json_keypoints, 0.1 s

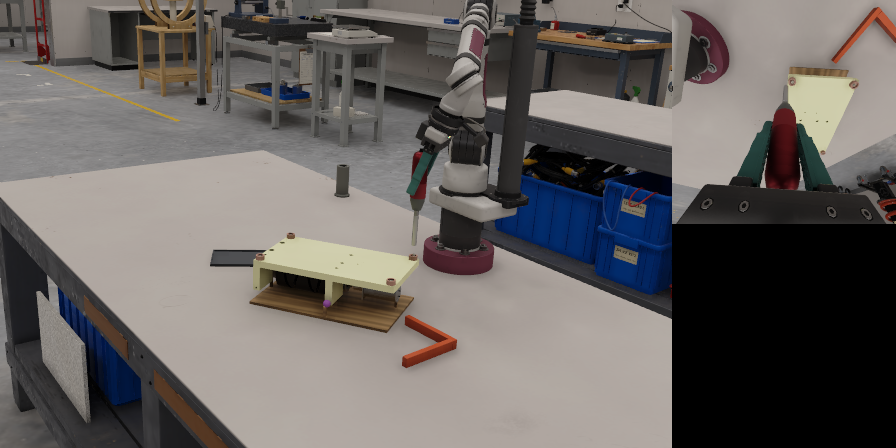R 240 95 251, 17 -30 -94, 87 50 0, 33. Camera 1306 1280 699, -56 -77 -32, -81 58 4
{"arm": {"points": [219.5, 130.8, 363.6, 217.3, 82.0, 250.9, 263.4, 108.6, 251.0]}}

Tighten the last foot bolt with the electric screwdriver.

{"arm": {"points": [222.7, 137.1, 361.7, 234.6, 96.6, 248.9, 252.1, 106.7, 249.0]}}
